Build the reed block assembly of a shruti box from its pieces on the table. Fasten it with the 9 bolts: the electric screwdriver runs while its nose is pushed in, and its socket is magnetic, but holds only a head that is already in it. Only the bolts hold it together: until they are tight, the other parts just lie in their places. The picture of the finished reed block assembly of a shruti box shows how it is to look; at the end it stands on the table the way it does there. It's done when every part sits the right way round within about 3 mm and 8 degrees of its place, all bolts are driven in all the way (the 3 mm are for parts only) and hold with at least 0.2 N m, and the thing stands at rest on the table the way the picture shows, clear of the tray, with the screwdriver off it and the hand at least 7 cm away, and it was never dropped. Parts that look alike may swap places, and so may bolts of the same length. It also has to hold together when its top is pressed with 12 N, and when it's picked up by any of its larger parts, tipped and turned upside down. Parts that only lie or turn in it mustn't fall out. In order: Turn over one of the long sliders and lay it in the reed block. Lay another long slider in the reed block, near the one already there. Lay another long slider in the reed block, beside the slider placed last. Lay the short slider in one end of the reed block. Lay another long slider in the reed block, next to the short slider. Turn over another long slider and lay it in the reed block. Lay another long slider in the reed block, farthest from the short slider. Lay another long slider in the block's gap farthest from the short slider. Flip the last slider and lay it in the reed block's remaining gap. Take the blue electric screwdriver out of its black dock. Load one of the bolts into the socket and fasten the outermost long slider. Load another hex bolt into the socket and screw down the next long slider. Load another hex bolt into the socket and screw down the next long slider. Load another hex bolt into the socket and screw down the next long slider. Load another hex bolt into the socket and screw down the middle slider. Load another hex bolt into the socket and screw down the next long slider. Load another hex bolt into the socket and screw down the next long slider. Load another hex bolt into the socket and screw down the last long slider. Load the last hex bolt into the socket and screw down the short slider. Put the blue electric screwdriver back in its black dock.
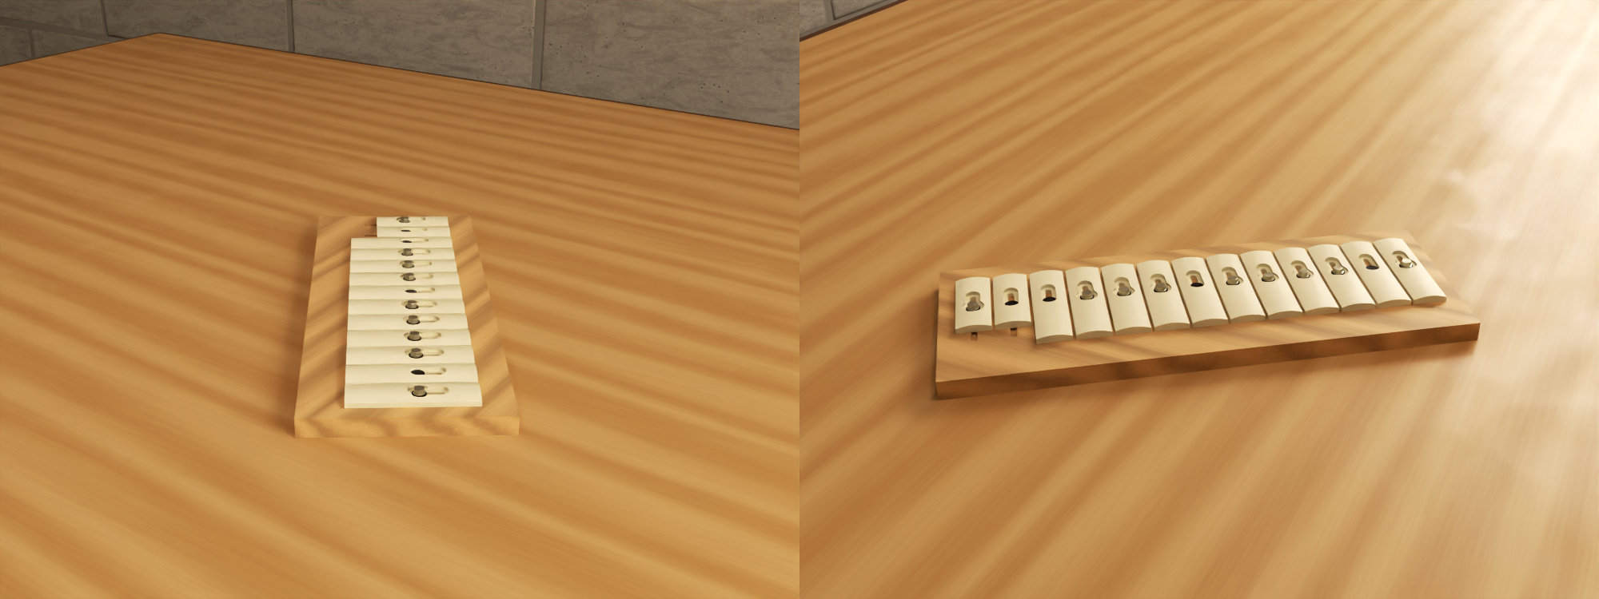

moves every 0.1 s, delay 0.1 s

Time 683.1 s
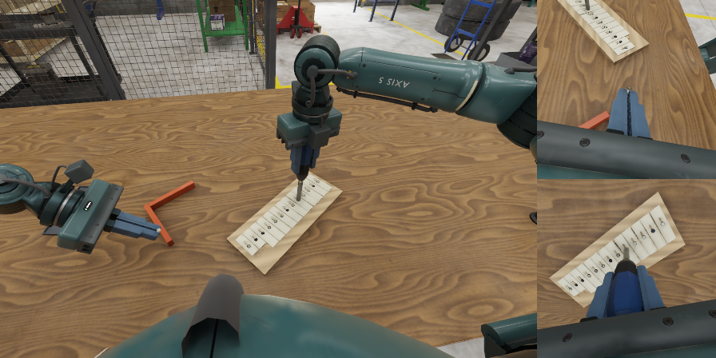C546 R521588344500600500591500541029e590537316 L450596309580560503500505400002e370551242

hold
hold
hold
R500504500
hold
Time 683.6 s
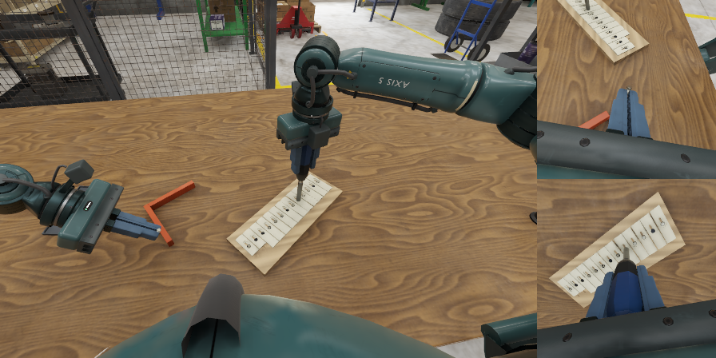C546 R521588344501600500591500541029e590537316 L450596309580560503500505400002e370551242

R500504501
hold
hold
hold
hold
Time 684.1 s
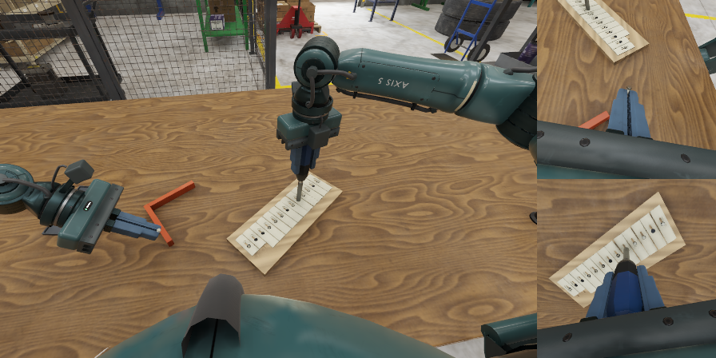C546 R521588344501600500591500542029e590537316 L450596309580560503500505400002e370551242

hold
hold
hold
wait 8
R500501500
R500498500
